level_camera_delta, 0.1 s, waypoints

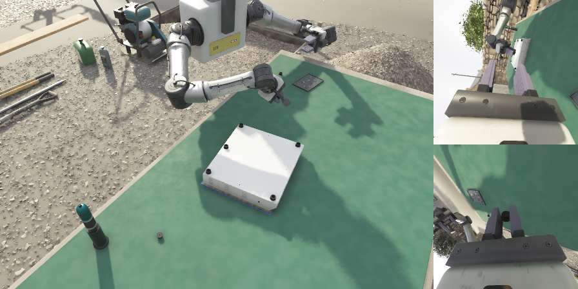R 248 732 1020, 47 80 39, -62 61 -50, 17. L 423 663 1337, -77 0 -64, 0 100 0, 36. Base. Camera 878, 0 70 71, 100 1 0

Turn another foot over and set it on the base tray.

R488517449484501520483 L500500500500500501501 B501500500
